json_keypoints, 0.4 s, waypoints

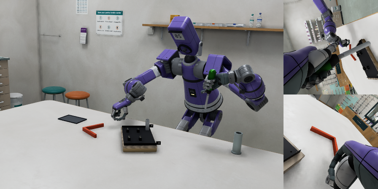R 637 -138 797, 6 -6 -100, 84 -53 8, 0, tips 18 40 105, 19 54 107, 7 44 68, -10 42 61. L 538 320 1047, 88 -27 -40, 26 96 -7, 0, tips 66 -95 79, 21 -31 72, 5 -28 61, -10 -25 54. Base. Camera 1763 924 1324, -76 -61 -23, -63 77 4
{"right": {"points": [630.3, -130.5, 916.3, 628.9, -132.8, 795.9, 645.7, -143.5, 797.6], "thumb": [18.1, 40.3, 105.3], "index": [19.2, 53.7, 107.0], "middle": [6.6, 44.0, 68.0], "ring": [-10.0, 41.7, 60.6]}, "left": {"points": [432.7, 352.4, 1095.1, 540.7, 330.0, 1046.7, 535.5, 310.7, 1048.1], "thumb": [65.8, -95.0, 79.0], "index": [21.1, -30.8, 72.2], "middle": [5.0, -28.0, 60.5], "ring": [-10.5, -25.2, 53.7]}, "base": [0.0, 0.0, 0.000]}

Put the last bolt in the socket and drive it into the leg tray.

{"right": {"points": [635.6, -95.1, 951.8, 622.0, -105.3, 832.5, 642.0, -105.8, 832.0], "thumb": [18.3, 41.6, 104.4], "index": [19.4, 51.9, 105.8], "middle": [6.6, 44.1, 68.0], "ring": [-9.9, 41.7, 60.6]}, "left": {"points": [531.6, 326.7, 1087.6, 628.7, 290.1, 1026.6, 625.3, 272.3, 1035.0], "thumb": [64.7, -95.5, 79.8], "index": [21.7, -31.1, 66.1], "middle": [5.1, -31.6, 58.7], "ring": [-11.4, -28.9, 50.5]}, "base": [0.0, -0.2, 0.000]}
